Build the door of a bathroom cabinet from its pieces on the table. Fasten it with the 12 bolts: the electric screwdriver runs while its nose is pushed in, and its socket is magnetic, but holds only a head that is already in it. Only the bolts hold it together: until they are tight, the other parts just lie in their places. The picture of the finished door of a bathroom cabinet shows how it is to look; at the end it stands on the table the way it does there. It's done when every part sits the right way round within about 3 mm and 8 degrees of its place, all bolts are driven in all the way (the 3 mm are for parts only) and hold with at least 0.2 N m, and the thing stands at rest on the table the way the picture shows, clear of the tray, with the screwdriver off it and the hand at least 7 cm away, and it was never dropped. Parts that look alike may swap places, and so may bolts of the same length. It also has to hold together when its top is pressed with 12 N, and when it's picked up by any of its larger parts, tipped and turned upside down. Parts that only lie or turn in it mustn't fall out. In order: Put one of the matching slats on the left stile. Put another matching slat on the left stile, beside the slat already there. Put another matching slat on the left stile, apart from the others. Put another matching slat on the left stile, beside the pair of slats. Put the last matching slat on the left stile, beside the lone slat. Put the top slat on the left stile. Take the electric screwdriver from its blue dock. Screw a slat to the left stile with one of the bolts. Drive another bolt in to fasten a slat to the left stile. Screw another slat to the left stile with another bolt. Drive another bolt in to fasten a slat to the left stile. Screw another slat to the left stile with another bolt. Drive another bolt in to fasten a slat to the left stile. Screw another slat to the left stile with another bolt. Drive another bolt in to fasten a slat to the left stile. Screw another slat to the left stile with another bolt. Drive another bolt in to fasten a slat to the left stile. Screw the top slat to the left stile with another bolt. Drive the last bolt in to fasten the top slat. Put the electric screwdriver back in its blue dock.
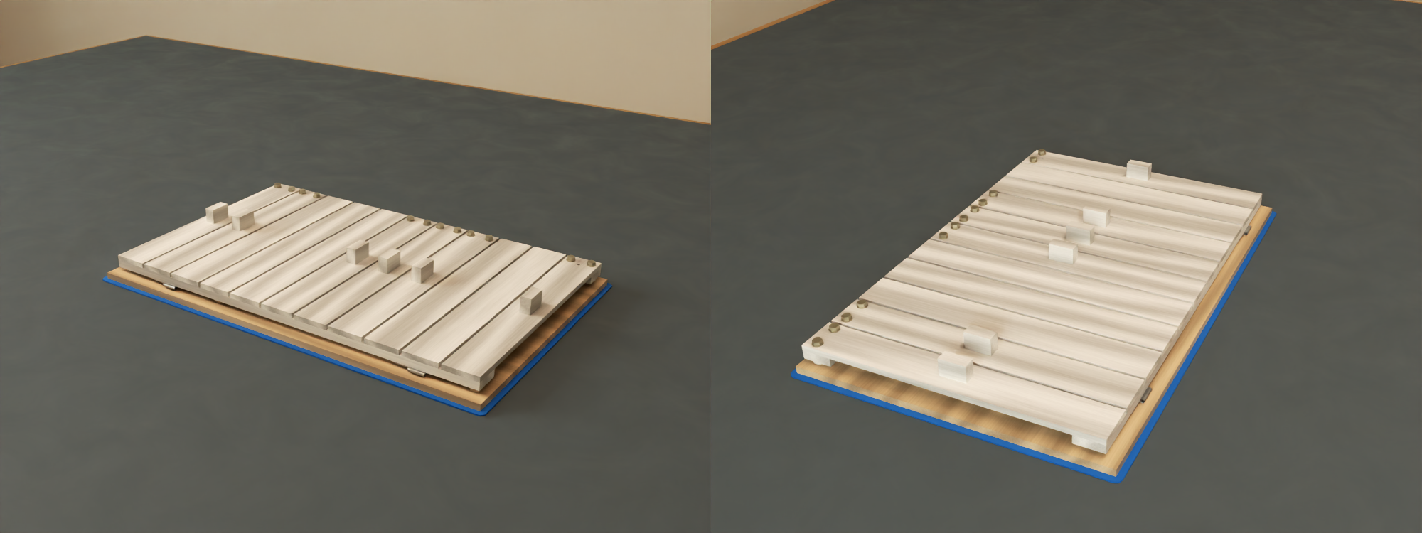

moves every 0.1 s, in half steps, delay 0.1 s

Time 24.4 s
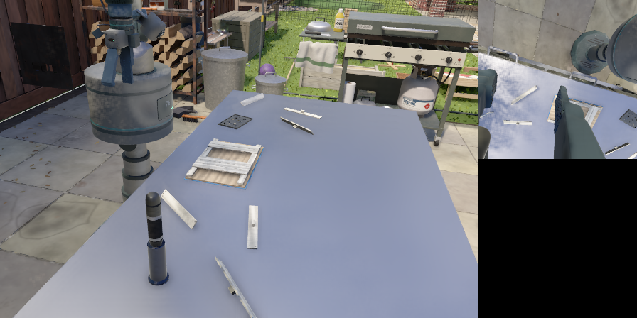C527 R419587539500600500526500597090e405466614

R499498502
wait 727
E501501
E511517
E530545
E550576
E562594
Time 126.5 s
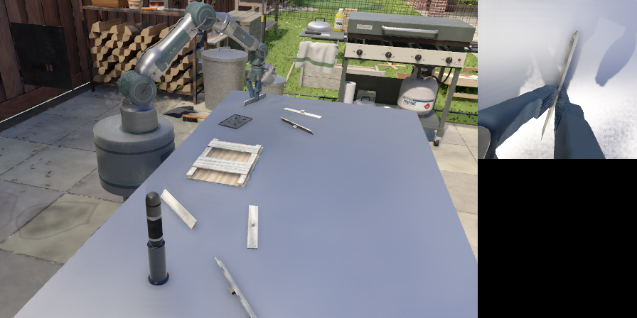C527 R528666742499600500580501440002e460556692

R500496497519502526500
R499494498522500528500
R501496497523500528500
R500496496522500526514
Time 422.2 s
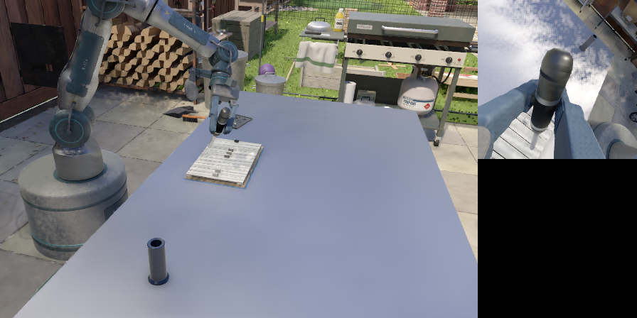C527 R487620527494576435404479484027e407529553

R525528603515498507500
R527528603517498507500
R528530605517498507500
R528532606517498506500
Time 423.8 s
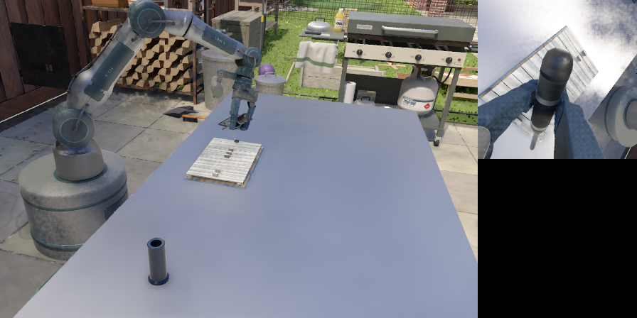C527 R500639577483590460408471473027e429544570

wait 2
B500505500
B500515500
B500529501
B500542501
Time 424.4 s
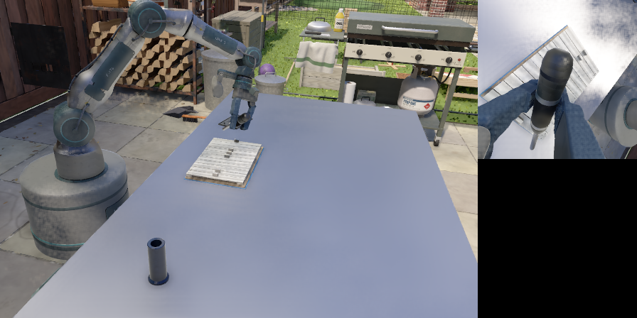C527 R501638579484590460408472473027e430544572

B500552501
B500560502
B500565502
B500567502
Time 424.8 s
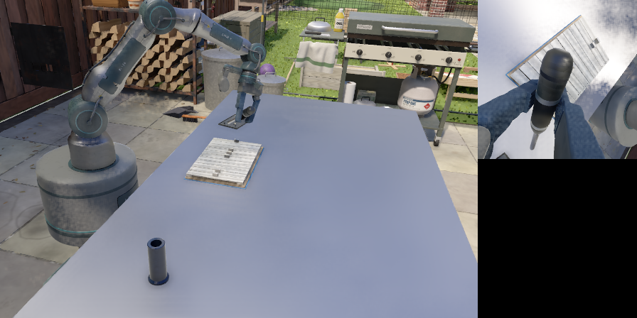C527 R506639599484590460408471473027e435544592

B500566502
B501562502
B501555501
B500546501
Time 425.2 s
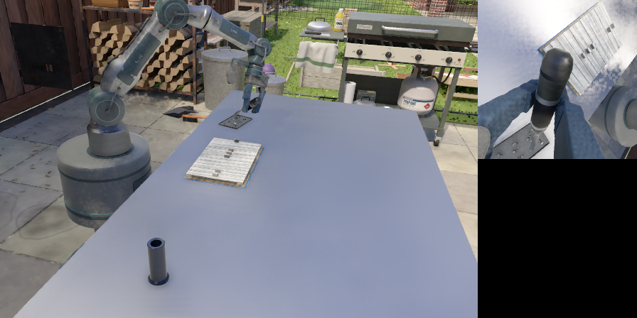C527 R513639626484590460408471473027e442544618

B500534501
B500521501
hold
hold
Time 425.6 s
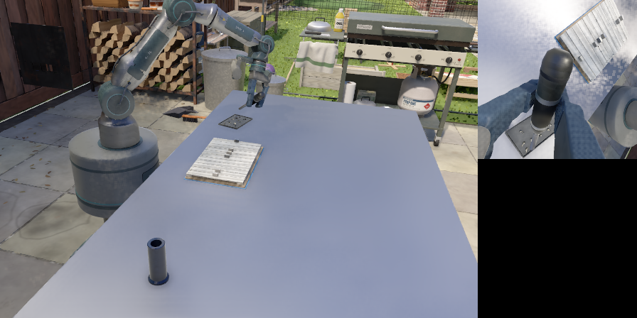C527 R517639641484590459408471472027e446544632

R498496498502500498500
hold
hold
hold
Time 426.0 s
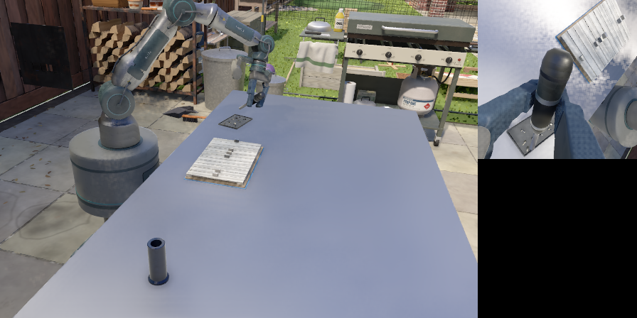C527 R517639641484590460408472472027e446544632

hold
hold
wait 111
R495500503
R492508508500502500500
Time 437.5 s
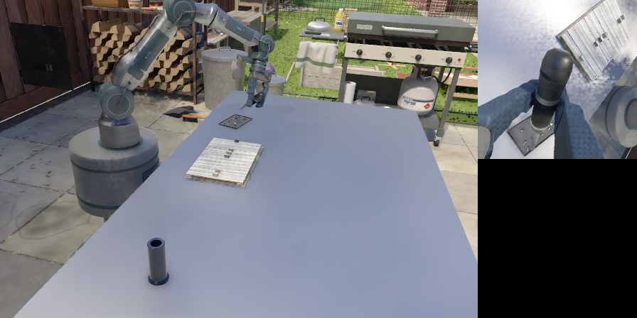C527 R517639641484590460408472472027e446544632

R489514512
R487516511500502500500
R489518512502504498500
R491518512
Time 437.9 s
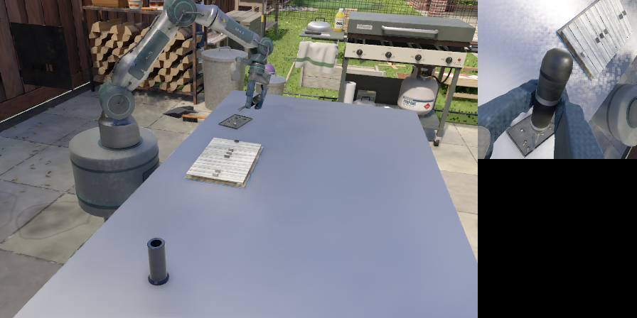C527 R515642643484590460408471473027e446545634

R491518512502502500500
R489518514500502500500
R489518514
R489516514500502500500
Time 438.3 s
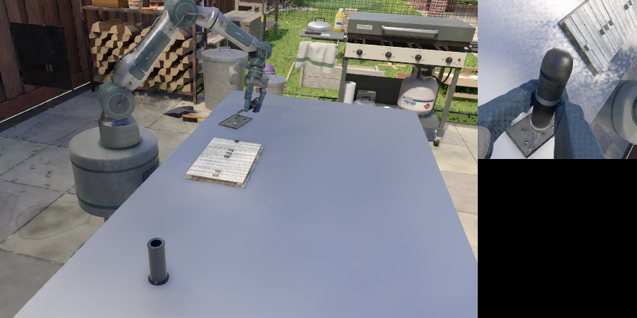C527 R514647646483590461407472475027e447546635

R492514511
R494510509502502500500
R497506507
R497502506
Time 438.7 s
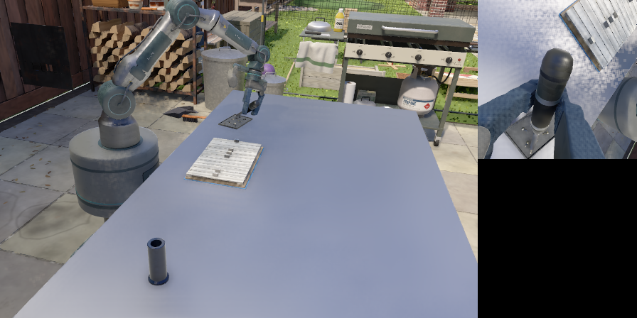C527 R513650649482590461407471476026e448548637

R495500505
R495498507500500498500
R492496509
R488496510500504500500
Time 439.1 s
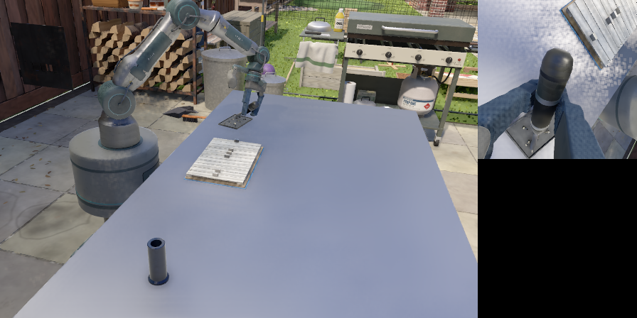C527 R512652650482590461407471477027e448548638

R477496504500514500500
R466496496500526500500
R463496493500528500500
R468498497500524500500
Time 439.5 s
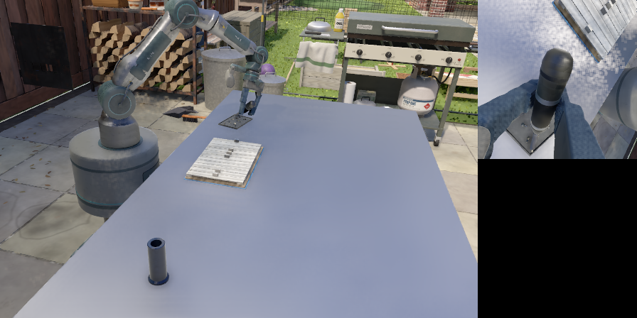C527 R508651651479590463405472486027e447547638

R482496501500514500500
R494496504
R500496506
hold
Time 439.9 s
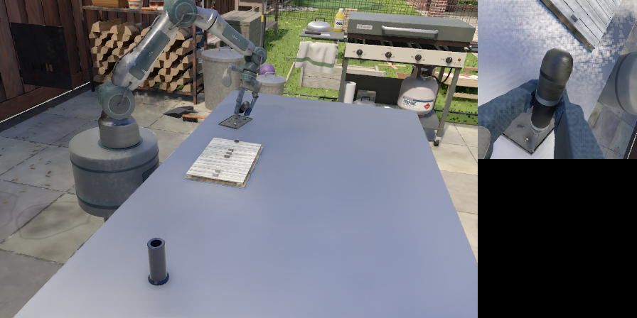C527 R504652651474590466404471496026e447546637

R498496498
R498494492
R500490490
R500488490
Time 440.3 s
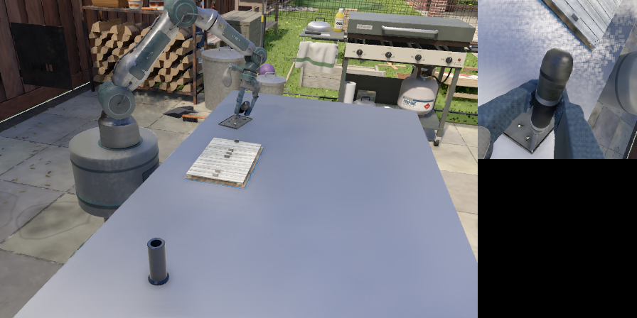C527 R504651651474590465404471496026e447546637

R500490494
hold
R500494498
hold
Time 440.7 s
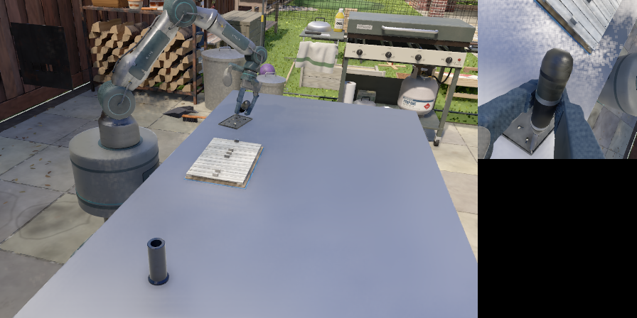C527 R505650650474590465404471496026e446546636

hold
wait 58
R498496500500502502500
R500494502498504510500
R502492504495506518500
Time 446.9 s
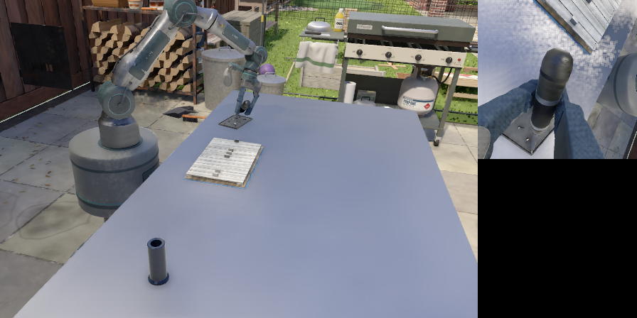C527 R505650650474590465404471497026e447546636

R504492504493508524500
R504490506492508527500
R503490506492508529500
R501492506493508525500
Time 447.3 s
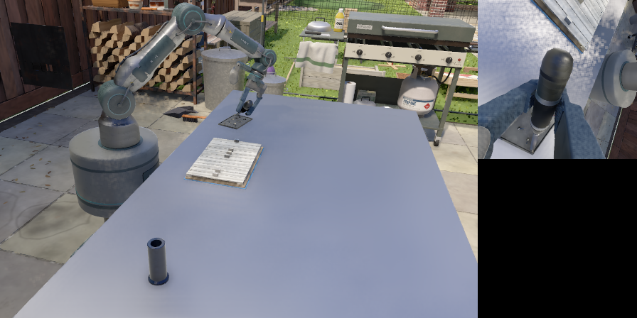C527 R506649651458583463410456503026e455554639

R498496502
R496498503
R494498503
R496500503501496496500
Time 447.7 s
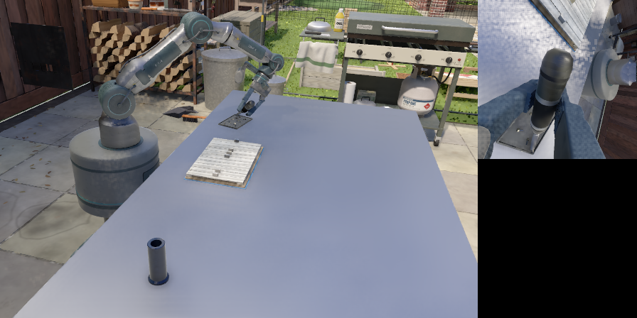C527 R506649652448576462416447508026e460561641

R502502500506488485500
R504504499510482474500
R506504497510480469500
R506504498512480469500
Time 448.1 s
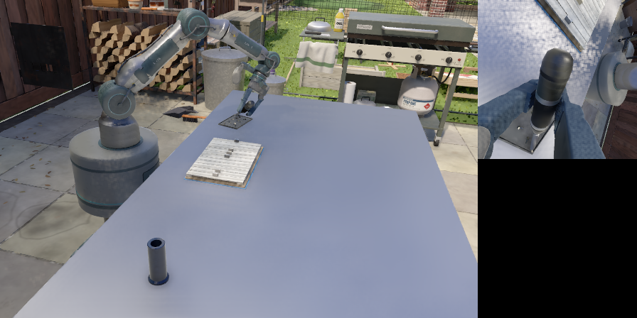C527 R506650652458582461411454500027e456556640

R506504498511480472500
R506502498510482474500
R506502498510484475500
R508502499509484475500
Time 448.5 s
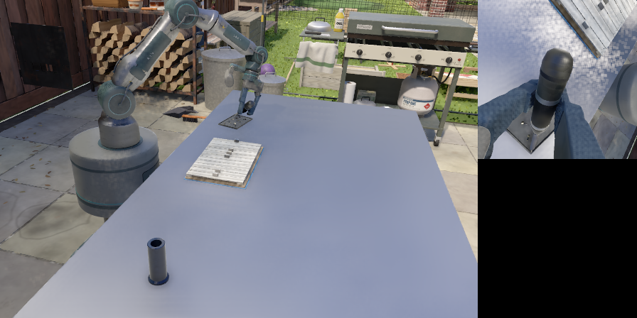C527 R508652652481591463405474484027e446546638

R508500499507484477500
R506500499508484479500
R506500501507486479500
R504498501507486479500
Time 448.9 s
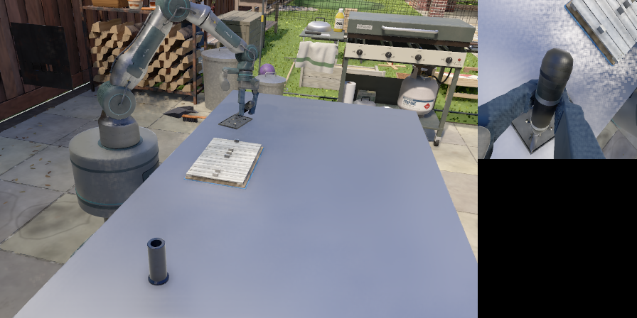C527 R510653652500595468404491473027e439540635

R504498501508488481500
R504498499506488483500
R504498499506488483500
R504498500507488483500
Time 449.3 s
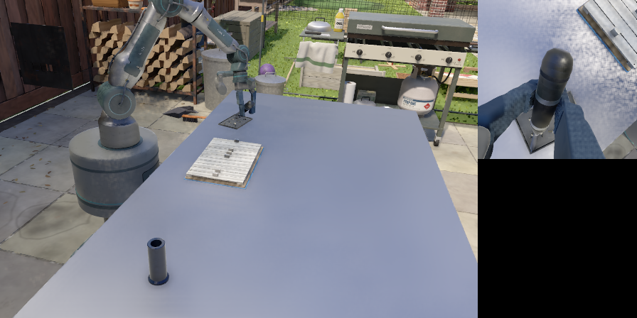C527 R512653652516595473407505464027e433537633

R503498499505488483500
R503496499505488485500
R502496501504490487500
R502498501505490487500
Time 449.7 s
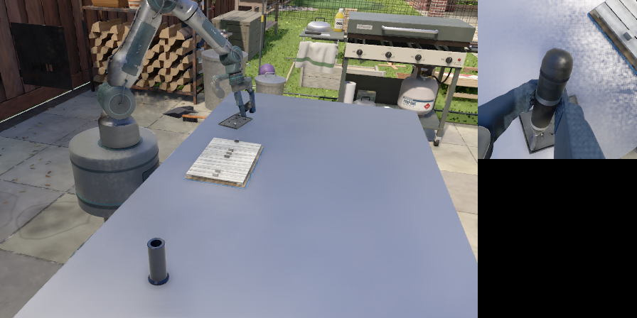C527 R513654652529593479411518457027e429534631

R503496502505490487500
R502496501504490489500
R502496501503492488500
R500496500503492488500
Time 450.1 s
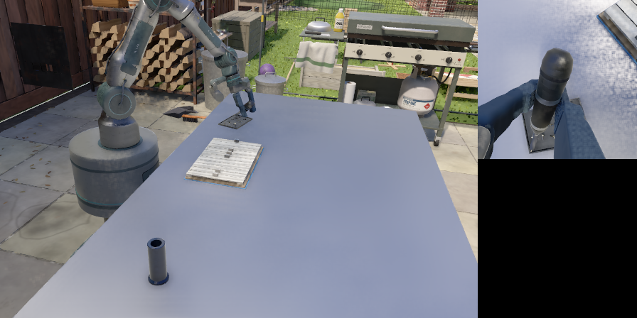C527 R514654653538591484416527453027e426532629

R502496501503492488500
R502496501503494492500
R499494502
R499492502501498498500
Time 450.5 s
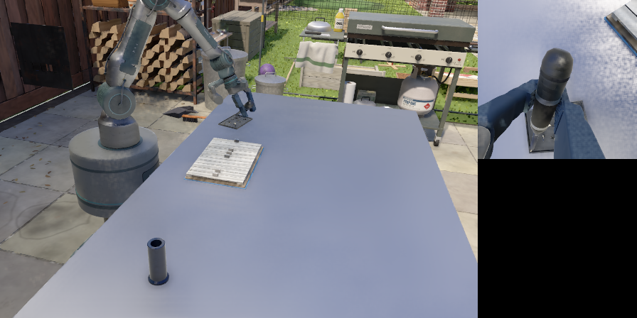C527 R515654653546588488421534449027e424531628

R498492503
R496492502
R496490502
R497490500
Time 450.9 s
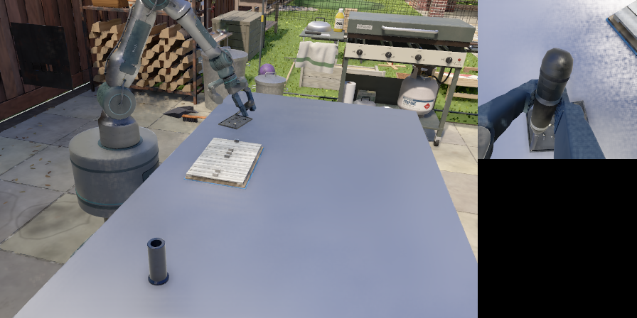C527 R515653654546588489422535449027e424531628

R497490500500500500500
hold
R498490496
R500486493
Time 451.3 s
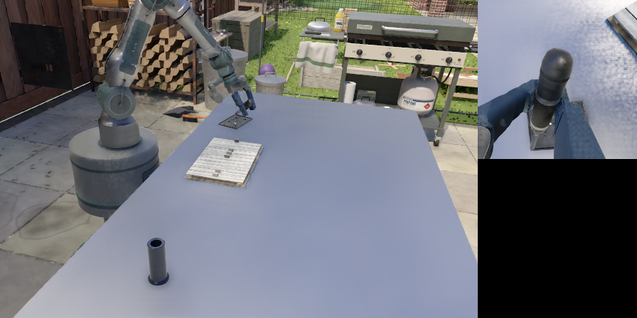C527 R515652654546588488421535449027e423531628

R500482490
R501478488
R500474490
R499476492
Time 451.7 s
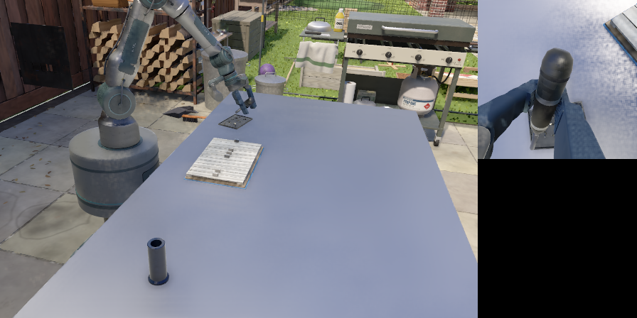C527 R515649652546588489421535449027e422530626

R498484496
hold
hold
hold
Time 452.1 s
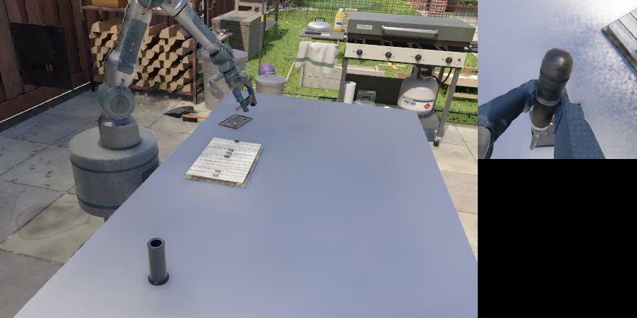C527 R515647651546588489421535449027e420529625

hold
hold
hold
hold
hold
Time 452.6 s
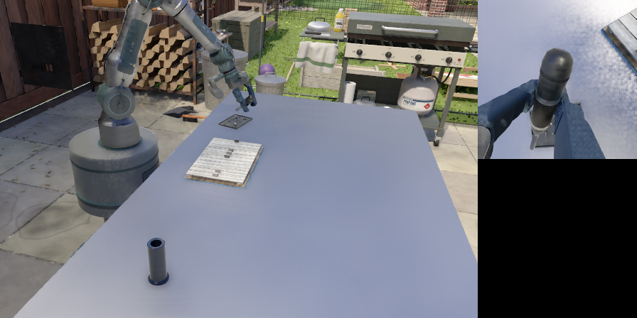C527 R515647651546588488421535449027e420529625

hold
hold
hold
hold
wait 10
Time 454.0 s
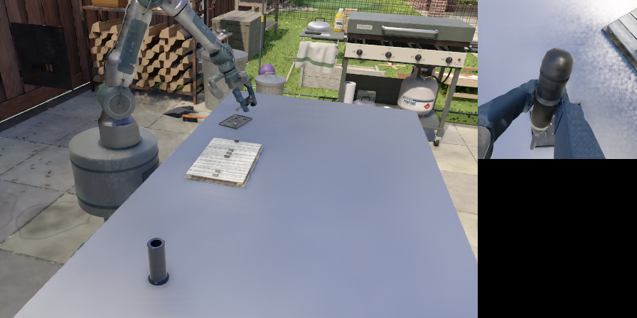C527 R515647651546588488421535449027e420529625

hold
hold
hold
hold
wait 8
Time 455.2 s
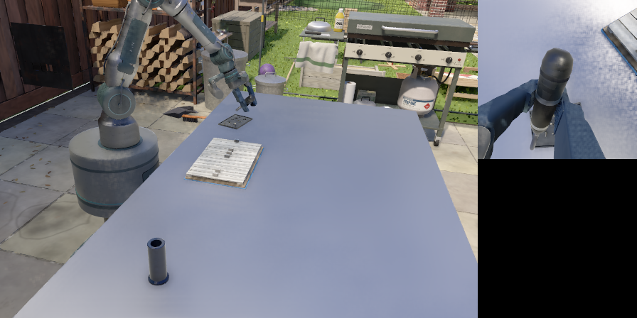C527 R515647651546588488421535449027e420529625

hold
hold
hold
hold
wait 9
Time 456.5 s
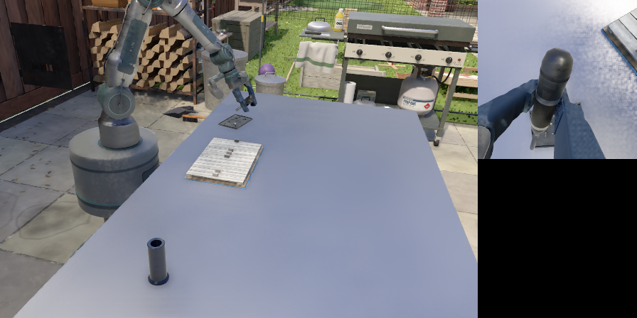C527 R515647651546588488421535449026e420529625

hold
hold
hold
hold
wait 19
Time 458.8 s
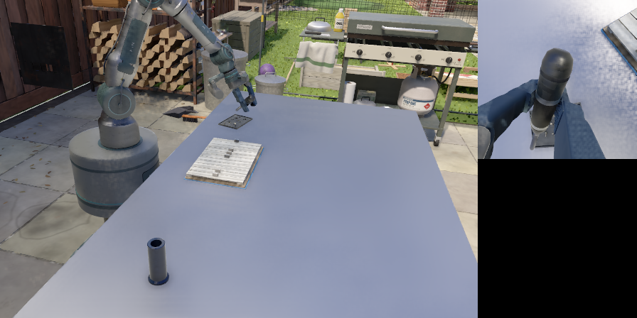C527 R515647651546588488421535449026e420529625

hold
hold
hold
hold
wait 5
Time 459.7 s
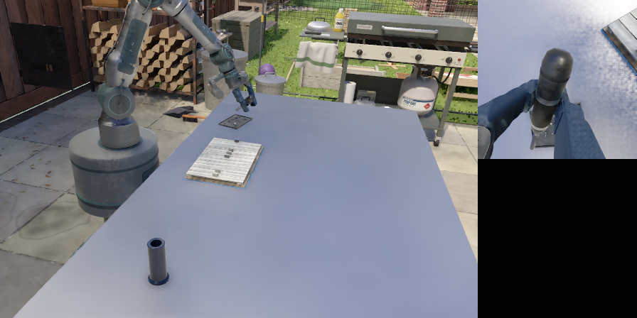C527 R515647651546588488421535449026e420529625

hold
hold
hold
hold
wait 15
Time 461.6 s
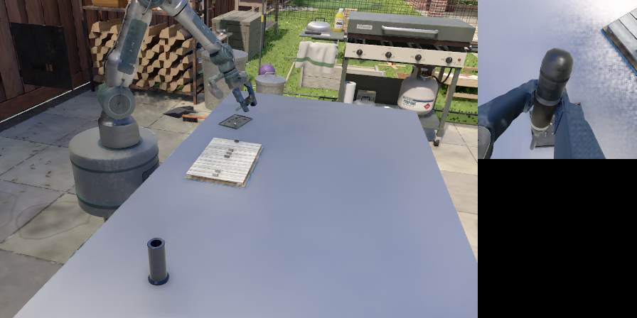C527 R515647651546588488421535449026e420529625

hold
hold
hold
hold
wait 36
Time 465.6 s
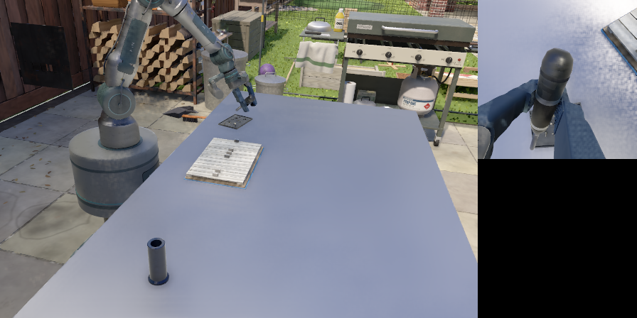C527 R515647651546588488421535449026e420529625

hold
hold
hold
hold
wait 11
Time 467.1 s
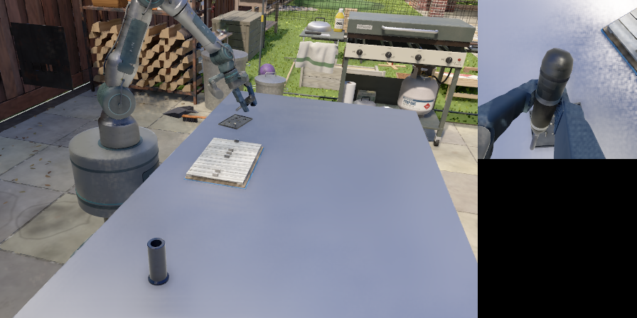C527 R515647651546588488421535449026e420529625

hold
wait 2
R495490496500502500500
R492480494498504499500
R480470483492510497500
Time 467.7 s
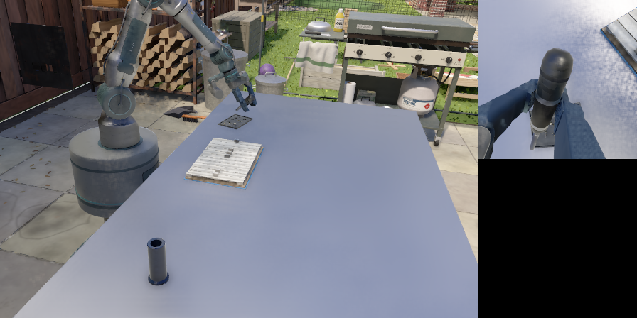C527 R515646651546588488421534449026e420529625

R466464465488518496500
R453460445483524496500
R442460427481528497500
R437460413479530497500
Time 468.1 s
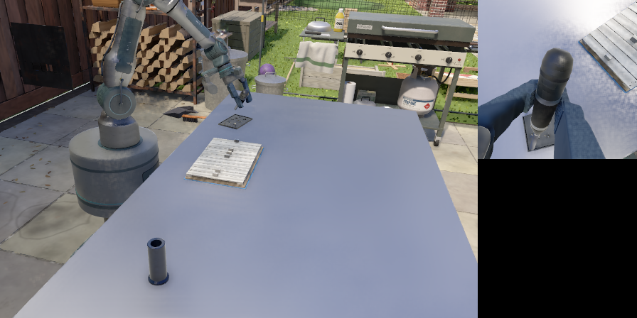C527 R508639643546585474416532457026e414527623

R437464404479530498500
R439468398478530499500
R442472394478528500500
R442472394478528501500
